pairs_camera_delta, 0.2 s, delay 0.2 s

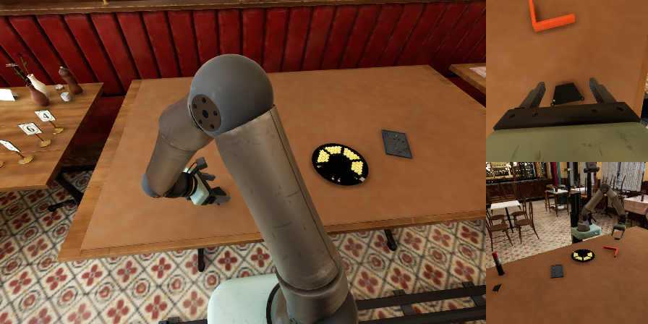R -81 86 717, 58 16 80, 55 64 -53, 88. Base. Camera 651, 0 -64 -77

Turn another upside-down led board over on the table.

position x=-19 y=+11 z=+0 rotation rx=+1.1 ry=-2.3 rz=-5.0 | base forward=+0 left=+0 turn_left=+0.0
